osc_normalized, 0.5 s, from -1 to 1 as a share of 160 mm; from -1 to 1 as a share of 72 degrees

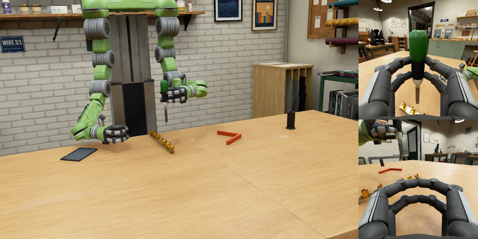R 493 -166 834, 64 77 0, 77 -64 0, 0, tips 19 -7 129, 18 6 130, -18 6 130, -18 -6 130. L 543 11 997, 48 -88 1, -88 -48 -1, 21, tips 19 18 145, 18 -19 145, -18 -19 145, -18 18 145. Base. Camera 1858 -417 1242, -91 34 -25, 36 93 -5

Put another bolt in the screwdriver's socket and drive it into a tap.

[0.000, -0.002, 0.000, 0.000, 0.000, 0.000, 1.00, 0.000, 0.000, 0.000, 0.000, 0.000, 0.000, 0.000, 0.000, 0.000, 0.000, 0.000, 0.000, 0.016, -0.514, -0.007, 0.000, 0.002, -0.008, 0.90, 0.000, 0.000, 0.000, 0.000, 0.000, 0.000, 0.000, 0.000, 0.000, 0.000, 0.000, 0.000, 0.000, 0.000, 0.000]
